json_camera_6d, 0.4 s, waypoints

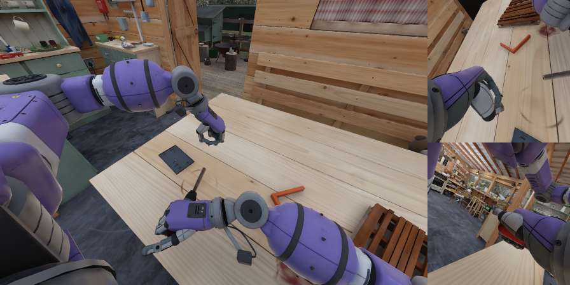R -117 228 359, -58 64 50, -81 -46 -36, 0, tips 67 95 79, 21 42 81, 4 38 76, -12 36 69. L -18 6 507, -23 71 67, -97 -14 -19, 0, tips 18 -41 106, 19 -53 108, 7 -45 63, -10 -43 56. Base. Head 36 44. Camera 507, 0 -72 -69
{"right": {"position": [-0.117, 0.228, 0.359], "rotation": [-0.001, 0.617, -0.787, -0.814, -0.457, -0.357], "gripper": 0.000, "thumb": [0.067, 0.095, 0.079], "index": [0.021, 0.042, 0.081], "middle": [0.004, 0.038, 0.076], "ring": [-0.012, 0.036, 0.069]}, "left": {"position": [-0.018, 0.006, 0.507], "rotation": [0.037, 0.691, -0.721, -0.972, -0.141, -0.185], "gripper": 0.000, "thumb": [0.018, -0.041, 0.106], "index": [0.019, -0.053, 0.108], "middle": [0.007, -0.045, 0.063], "ring": [-0.010, -0.043, 0.056]}, "base": [0.000, 0.000, 0.000], "head": [0.620, 0.766]}

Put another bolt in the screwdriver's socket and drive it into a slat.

{"right": {"position": [-0.117, 0.227, 0.358], "rotation": [-0.002, 0.620, -0.785, -0.816, -0.454, -0.357], "gripper": 0.000, "thumb": [0.064, 0.096, 0.079], "index": [0.021, 0.042, 0.075], "middle": [0.005, 0.039, 0.069], "ring": [-0.011, 0.037, 0.062]}, "left": {"position": [-0.002, 0.006, 0.495], "rotation": [-0.244, 0.615, -0.750, -0.940, -0.342, 0.026], "gripper": 0.000, "thumb": [0.019, -0.047, 0.103], "index": [0.020, -0.048, 0.104], "middle": [0.007, -0.045, 0.063], "ring": [-0.010, -0.043, 0.056]}, "base": [0.000, 0.000, 0.000], "head": [0.620, 0.766]}
